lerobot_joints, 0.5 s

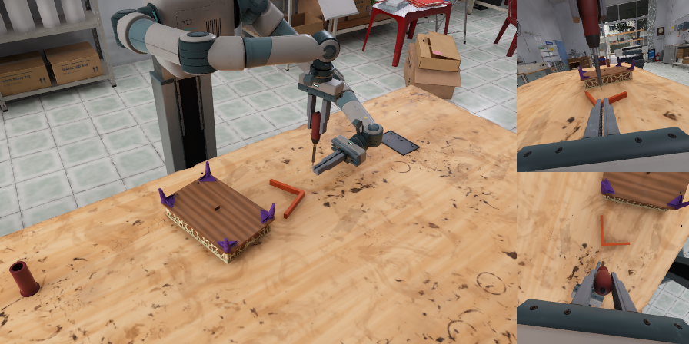R joints 97 -2 -93 70 -82 88 -34, 640 119 1000, -1 2 -100, -97 -26 0, 35. L joints 37 35 -42 67 -51 72 -94, 641 141 821, 1 -98 -19, -100 -1 0, 4. Torso joints 697. Base. Camera 1458 -644 1684, -66 44 -62, 55 83 0
{"right_j1.pos": 97.0, "right_j2.pos": -1.6, "right_j3.pos": -93.5, "right_j4.pos": 69.7, "right_j5.pos": -81.8, "right_j6.pos": 88.0, "right_j7.pos": -34.3, "right_grip.pos": 27, "left_j1.pos": 37.3, "left_j2.pos": 34.7, "left_j3.pos": -42.3, "left_j4.pos": 67.2, "left_j5.pos": -50.9, "left_j6.pos": 71.9, "left_j7.pos": -94.0, "left_grip.pos": 4, "t1.pos": 697.0, "forward.pos": 0.0, "left.pos": 0.0, "turn_left.pos": 0.0}

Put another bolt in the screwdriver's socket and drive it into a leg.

{"right_j1.pos": 97.1, "right_j2.pos": -1.6, "right_j3.pos": -93.4, "right_j4.pos": 69.6, "right_j5.pos": -81.7, "right_j6.pos": 88.1, "right_j7.pos": -34.3, "right_grip.pos": 0, "left_j1.pos": 37.3, "left_j2.pos": 35.1, "left_j3.pos": -42.0, "left_j4.pos": 66.8, "left_j5.pos": -50.7, "left_j6.pos": 72.6, "left_j7.pos": -94.3, "left_grip.pos": 6, "t1.pos": 697.1, "forward.pos": 0.0, "left.pos": 0.0, "turn_left.pos": 0.0}
